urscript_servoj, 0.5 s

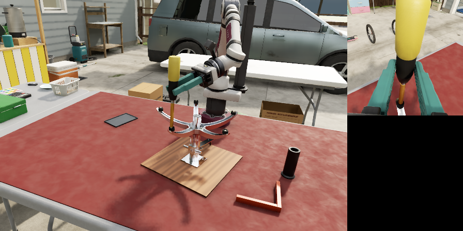R joints -17 23 104 -111 60 -73, 550 -33 330, 74 -59 -33, -63 -78 0, 29. Camera 1217 218 557, -86 -32 -40, -36 93 3
servoj([-0.2909, 0.4011, 1.8170, -1.9330, 1.0445, -1.2805])
rq_move(161)

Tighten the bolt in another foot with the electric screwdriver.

servoj([-0.2897, 0.4061, 1.8204, -1.9257, 1.0347, -1.2731])
rq_move(255)
